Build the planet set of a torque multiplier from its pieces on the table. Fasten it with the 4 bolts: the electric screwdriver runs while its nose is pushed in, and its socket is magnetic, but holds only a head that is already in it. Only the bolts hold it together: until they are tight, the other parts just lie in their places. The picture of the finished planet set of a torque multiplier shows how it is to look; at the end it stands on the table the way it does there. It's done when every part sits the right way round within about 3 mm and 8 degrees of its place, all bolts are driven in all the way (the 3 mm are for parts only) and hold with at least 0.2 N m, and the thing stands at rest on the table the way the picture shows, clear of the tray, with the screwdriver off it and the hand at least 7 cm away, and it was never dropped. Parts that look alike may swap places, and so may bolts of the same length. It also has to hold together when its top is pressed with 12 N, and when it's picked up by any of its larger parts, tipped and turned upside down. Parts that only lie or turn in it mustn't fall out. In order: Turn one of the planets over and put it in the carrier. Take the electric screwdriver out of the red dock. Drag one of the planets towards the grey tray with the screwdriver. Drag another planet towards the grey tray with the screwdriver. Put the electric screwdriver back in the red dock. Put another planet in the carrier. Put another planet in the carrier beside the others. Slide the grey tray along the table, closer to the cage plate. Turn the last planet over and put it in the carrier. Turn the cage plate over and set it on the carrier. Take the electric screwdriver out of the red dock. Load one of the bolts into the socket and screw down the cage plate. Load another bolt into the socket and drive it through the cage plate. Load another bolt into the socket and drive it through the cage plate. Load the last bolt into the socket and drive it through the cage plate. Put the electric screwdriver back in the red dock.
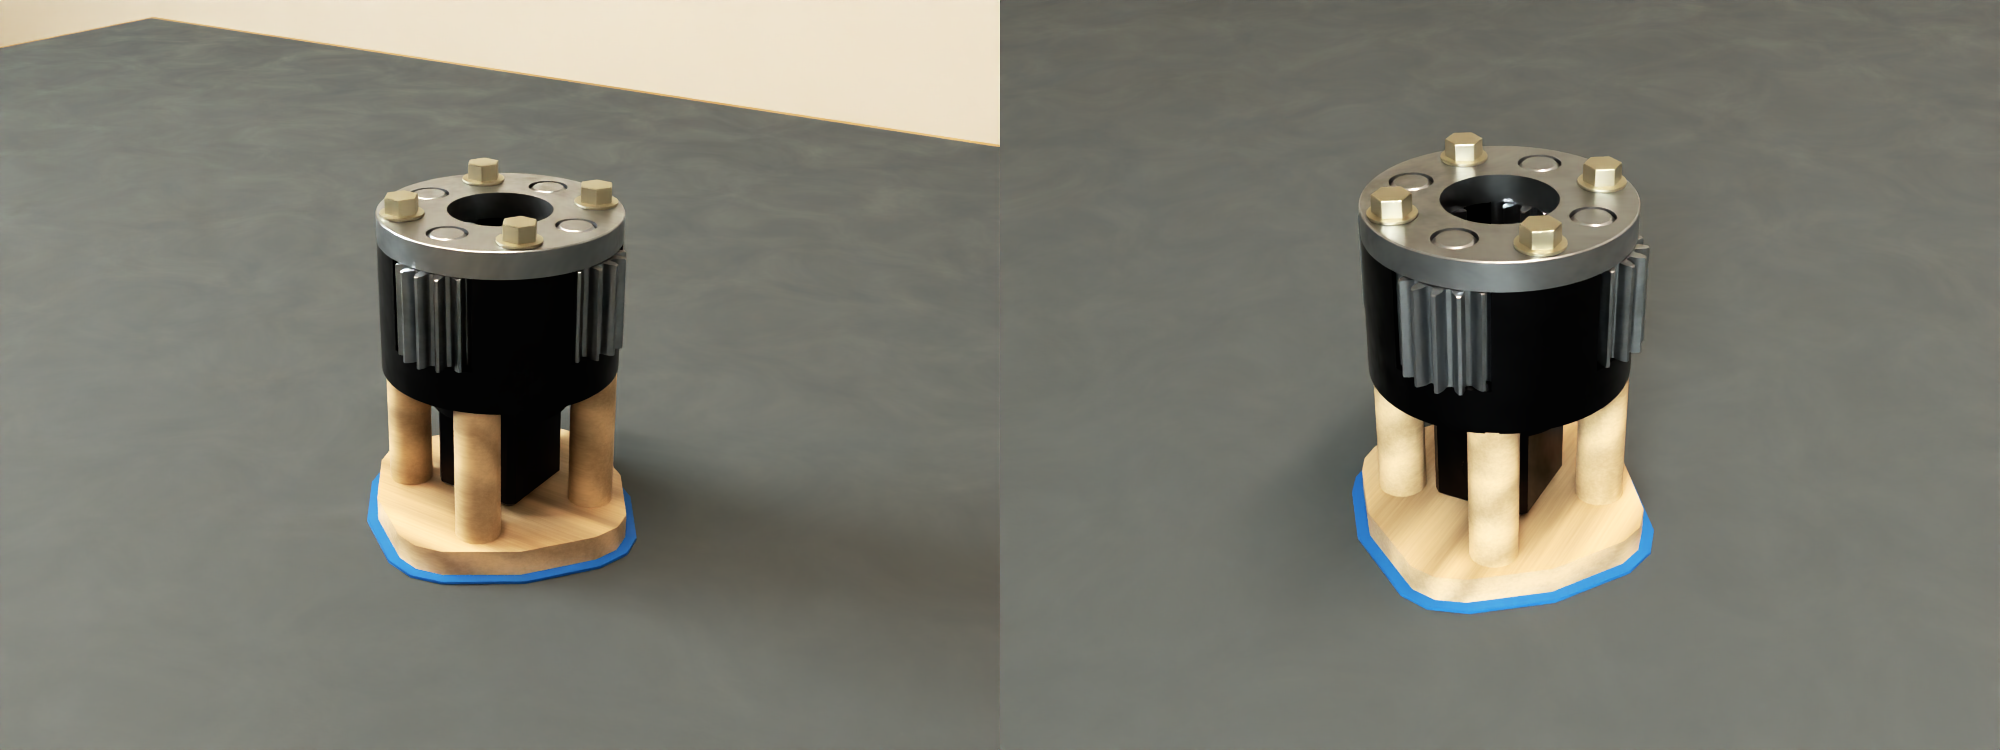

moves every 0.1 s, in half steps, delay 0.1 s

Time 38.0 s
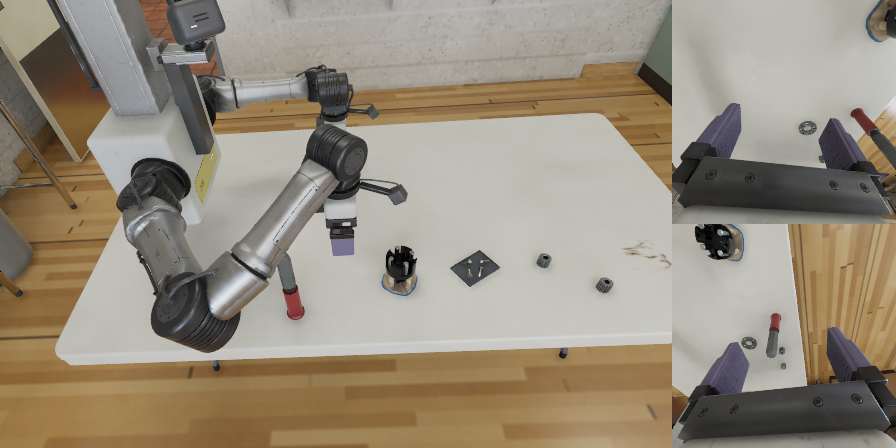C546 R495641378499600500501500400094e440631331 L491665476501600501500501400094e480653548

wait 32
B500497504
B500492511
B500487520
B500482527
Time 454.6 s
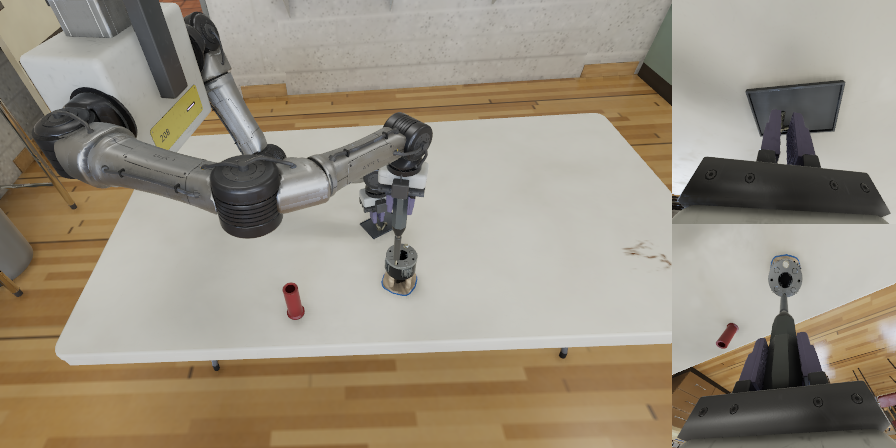C546 R525656409502600497597497474032e461601362 L518726470499600501597501526011e438682488

R474492506497500483500
R472496505496498485500
R481500504498500489500e491488482
R491500503499500494500
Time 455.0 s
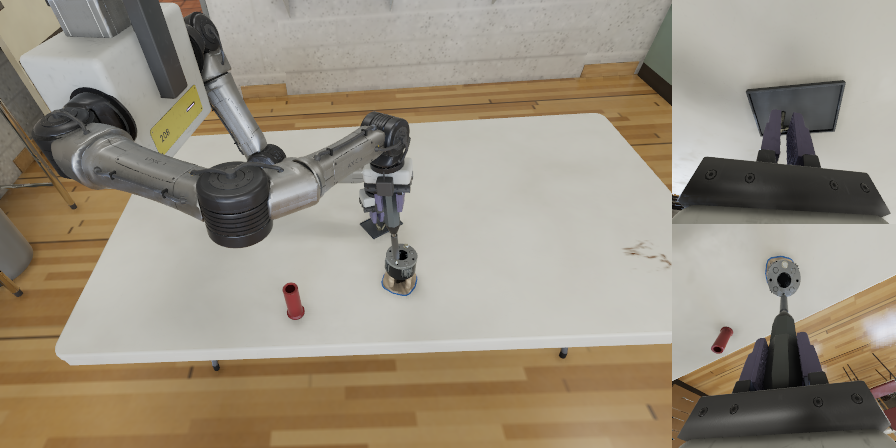C546 R520656410511599495596488475032e457599356 L518726470499600501597501526011e438681488

R499502502
R500506500
R496502502
R493498503
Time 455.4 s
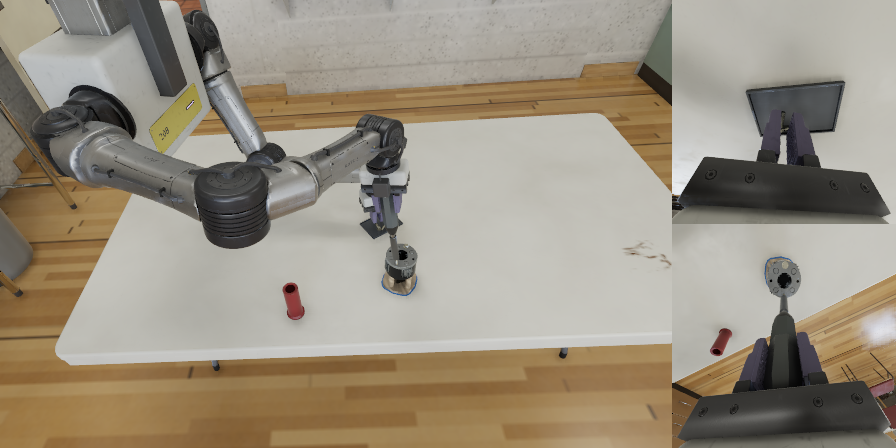C546 R520657411513599495596486475032e457599355 L518726470499600501597501526011e438681488

R492498502
R497498501499500504500
R512498496502500511500
R530498491503500517500
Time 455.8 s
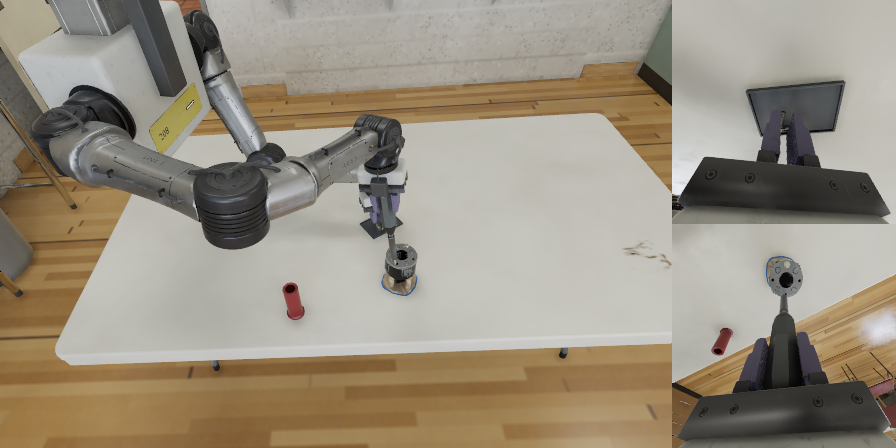C546 R520657410510599495596489475032e458599356 L518726470499600501597501526011e438681488

R539500488505500518500
R537502489504500515500
R522502493
hold
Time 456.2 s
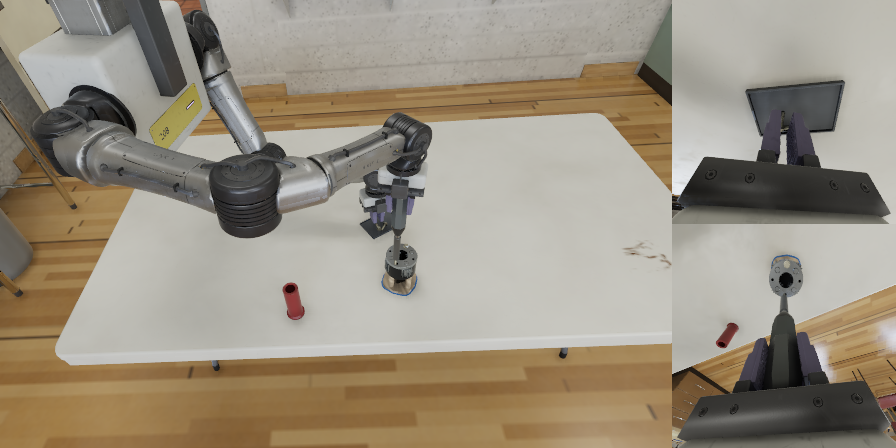C546 R527656409498600499597502475032e461601363 L518726470499600501597501526011e438681488

hold
hold
hold
hold
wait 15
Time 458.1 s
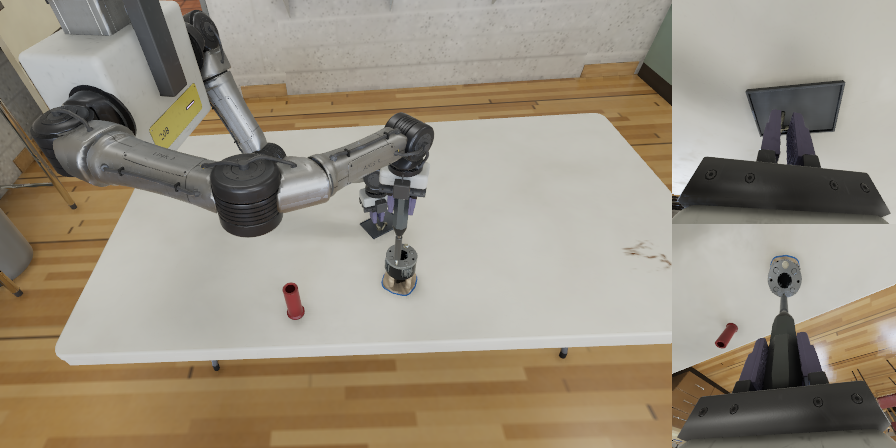C546 R527656409498600498597501475032e461601363 L518726470499600501597501526011e438681488

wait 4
R497500501
R489494502498500492500
R479490505496500485500
R474492506494500484500
R476498508497500486500
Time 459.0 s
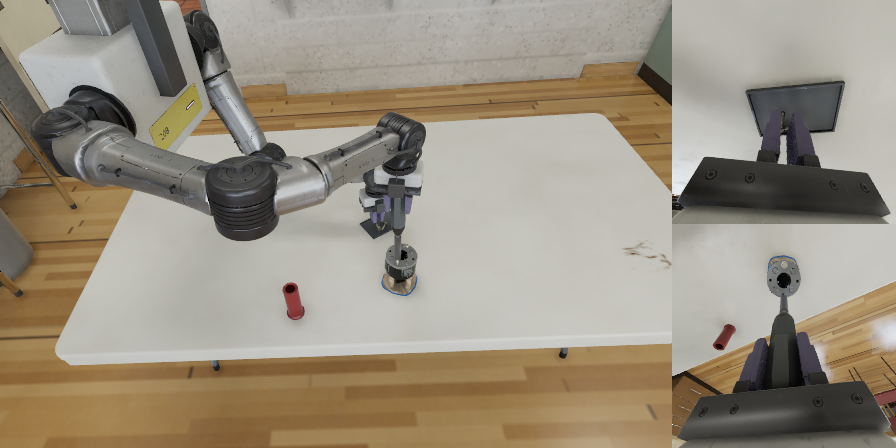C546 R523655410508600495596492475032e459600358 L518726470499600501597501526011e438681488

R484500506498500492500
R491500503498500496500
R496502502499500497500
R497504501e499496497
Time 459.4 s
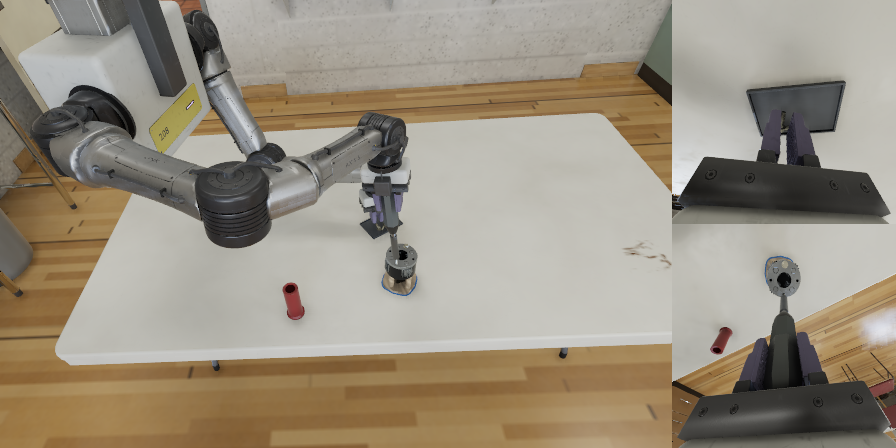C546 R520656410512599494596487475032e457600356 L518726470499600501597501526011e438681488

R496502499 Le500508500
R494498501
R493500500
R498498499499500504500
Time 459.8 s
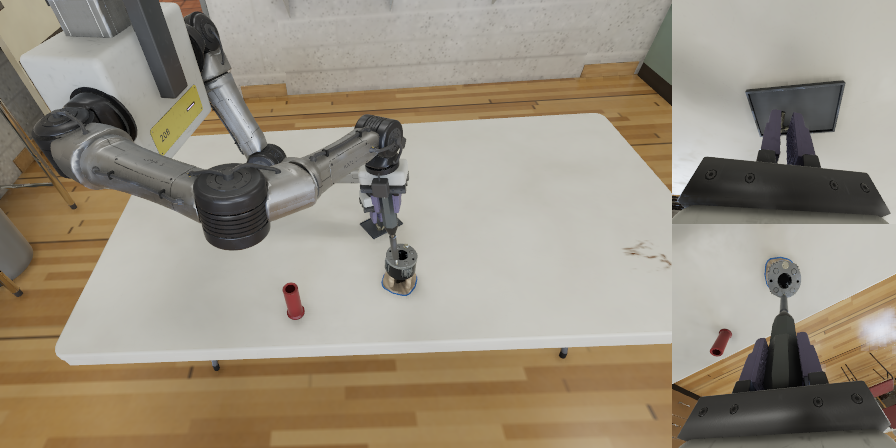C546 R519657411513599495596486475032e457600355 L518726470499600501597501526011e438682488

R514500497502500511500
R529502496504500519500
R536502493504500519500
R532498492503500517500
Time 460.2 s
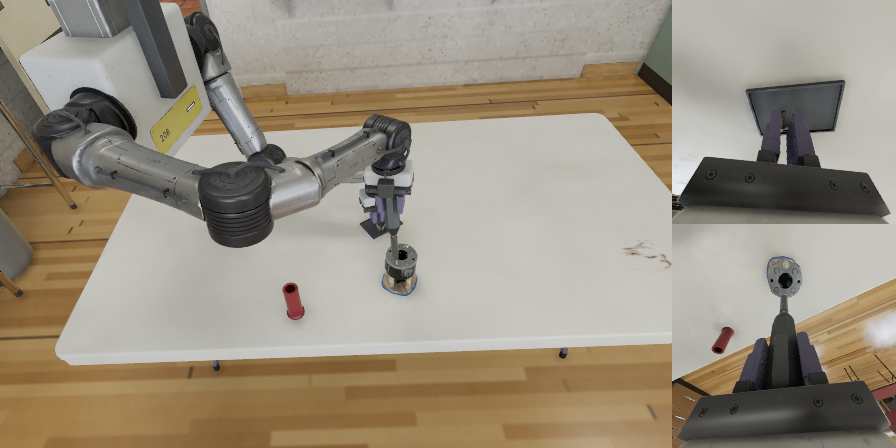C546 R524657410504600497597495475032e460601360 L518726470499600501597501526011e438682488

R518498495
hold
hold
hold
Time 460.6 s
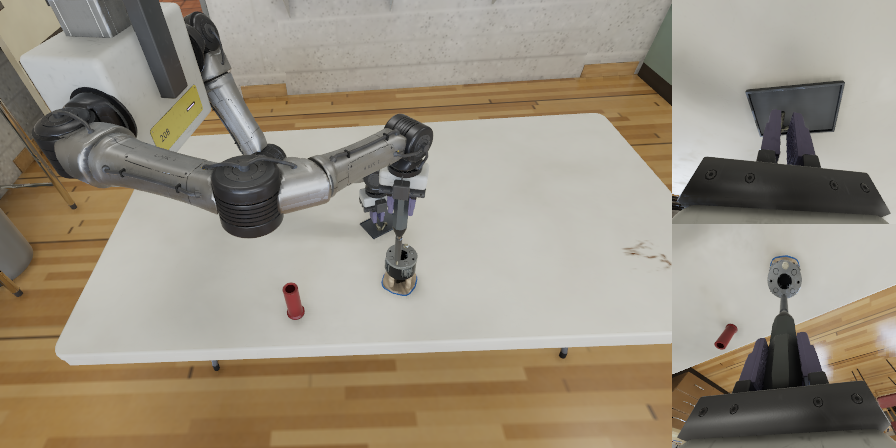C546 R527657409499600498597500475032e461602363 L518726470499600501597501526011e438682488

hold
hold
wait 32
R502500501 L500500500500500500505
R502508501 L502506501
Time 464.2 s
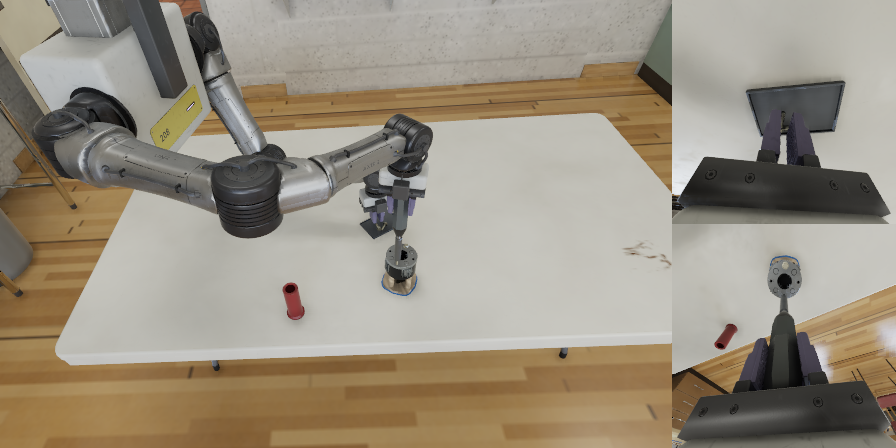C546 R527657409499600498597500475032e461602363 L518726470499600501597501526011e438682488

R500514500 L501510503
R500514500e500502500 L501510503
R501512498 L502512501e501500503
R501510498 L502514501500498500497
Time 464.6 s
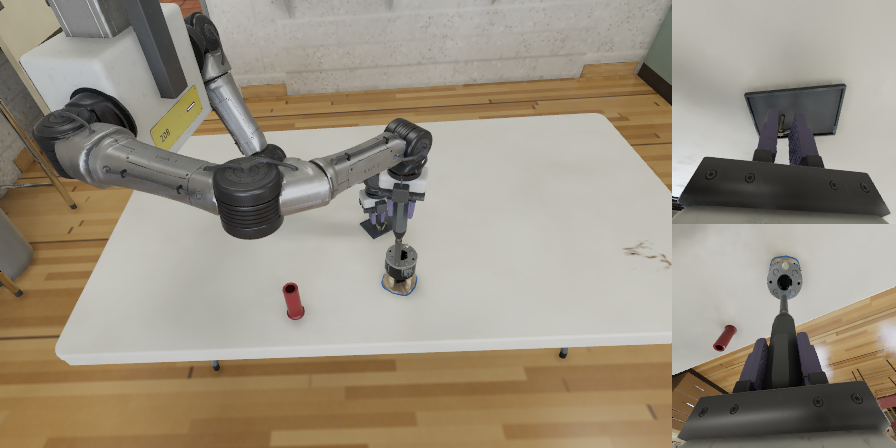C546 R527661409499600498597500475032e461603364 L518729471499600501597501526016e439683488

R498512499 L502516501
R498512499 L499524502
R497510498 L497520501500500500507
L500512500
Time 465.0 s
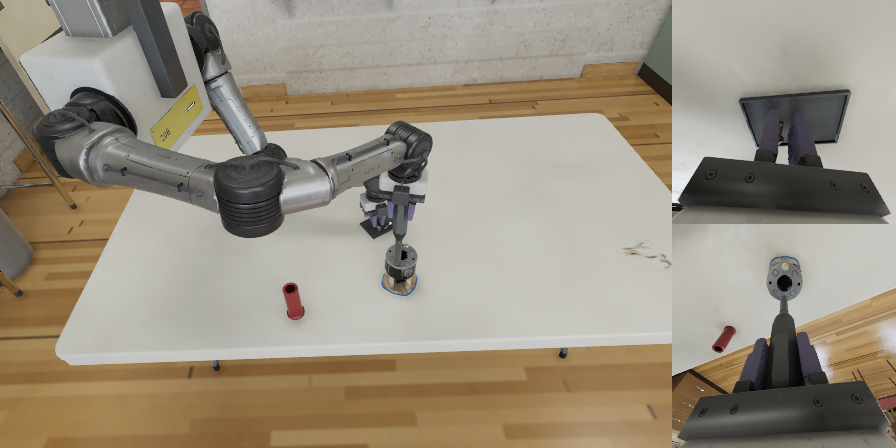C546 R527661409499600498597501475032e461603363 L518733471499600501596501527013e439682489

L500504500
R498510499
L500500500500500500487
hold
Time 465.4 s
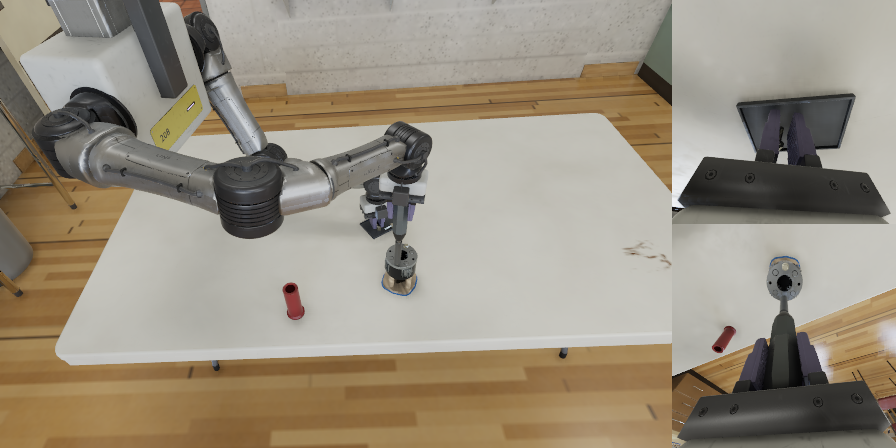C546 R527661409499600498597501475032e461603363 L518733471499600501596501527013e439682489

hold
hold
L497500501
hold
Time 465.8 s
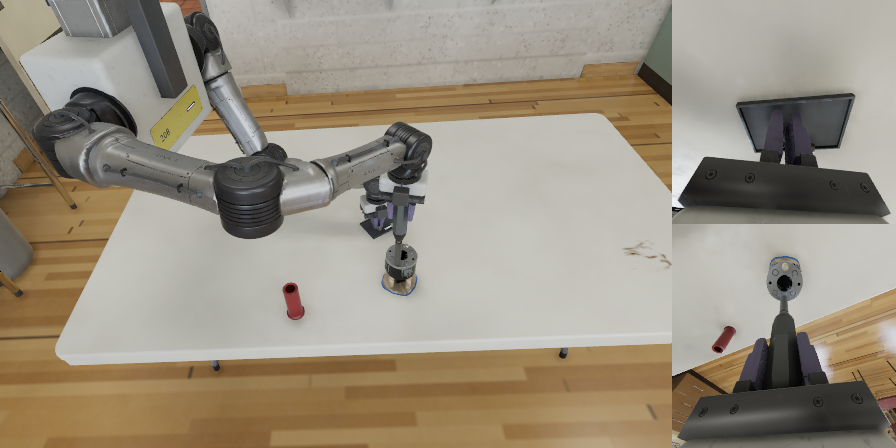C546 R527662409499600498597501475032e461603363 L518733471499600501596501527005e439682489

hold
R499508497
hold
R498508499
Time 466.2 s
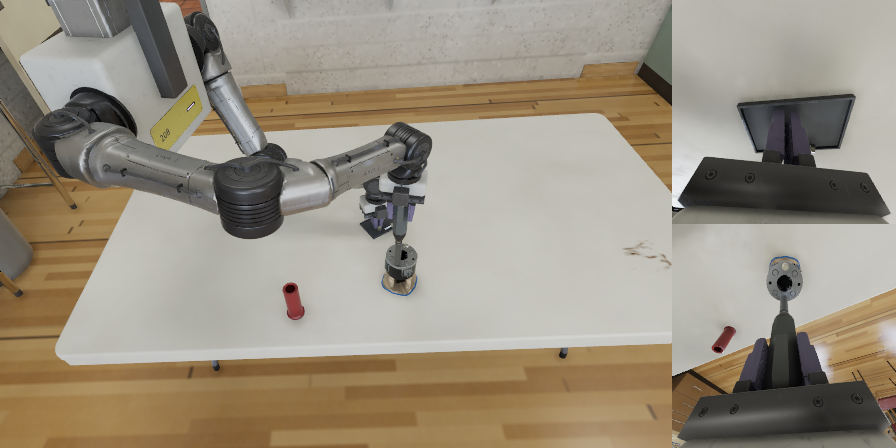C546 R527662409499600499597501475032e461603363 L518733471499600501596501527005e439682489

hold
R497510498 L500500500
hold
R498510499
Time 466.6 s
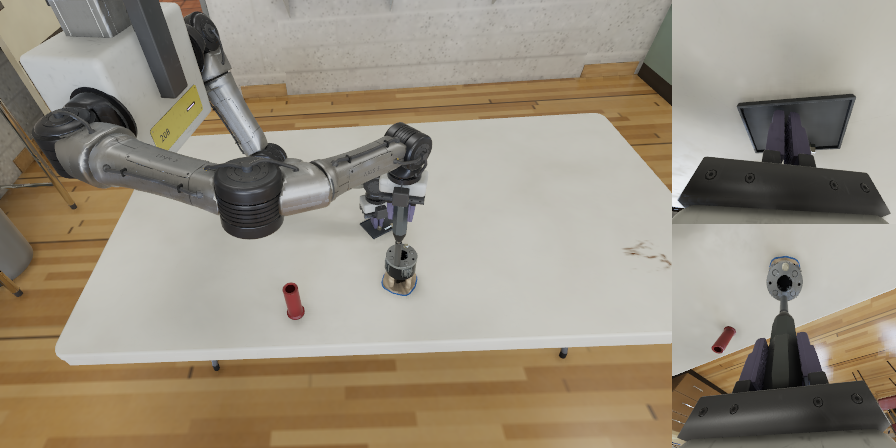C546 R527662409499600499597500475032e461603363 L518733471499600501596501527005e439682489

hold
hold
R498510499
hold
